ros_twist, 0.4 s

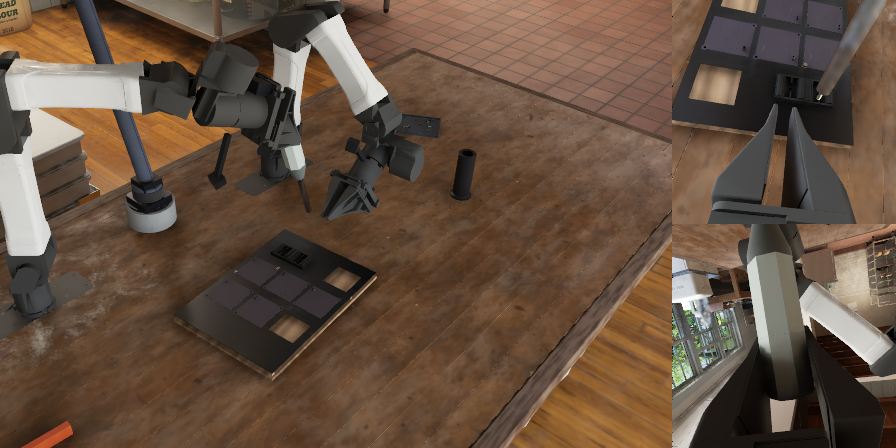R 309 91 284, 9 93 -37, -99 10 1, 34. L 337 170 95, 9 -83 -55, -100 -10 -2, 12. Camera 1034 -653 883, -51 62 -60, 75 66 4

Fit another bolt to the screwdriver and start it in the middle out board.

right_twist: {linear: {x: 0.092, y: -0.035, z: -0.043}, angular: {x: -0.30, y: 0.15, z: -0.63}}
right_gripper: {position: 0.024}
left_twist: {linear: {x: 0.087, y: -0.073, z: -0.015}, angular: {x: -0.14, y: 0.00, z: 0.19}}
left_gripper: {position: 0.012}
